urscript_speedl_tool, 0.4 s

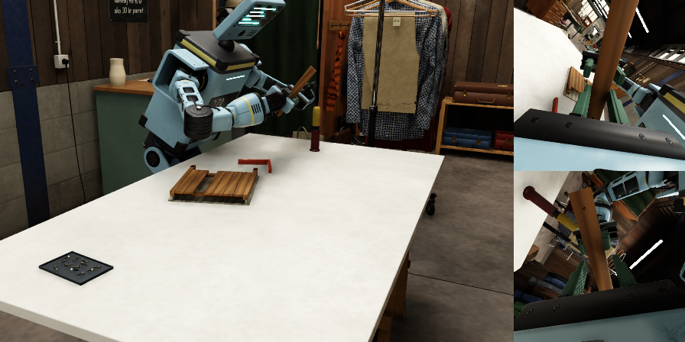R 139 287 2025, 41 -1 91, -72 -61 32, 47. L 133 312 2054, -41 1 -91, -72 -62 32, 29. Base. Camera 1328, 0 29 96, 100 -2 0

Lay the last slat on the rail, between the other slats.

speedl(in_tool([-0.001, 0.001, 0.012, 0.00, 0.00, 0.00]), a=5) # right
rq_move(157) # right
speedl(in_tool([0.000, 0.000, 0.000, 0.00, 0.00, 0.00]), a=5) # left
rq_move(255) # left
set_base([0.000, 0.000, 0.000])
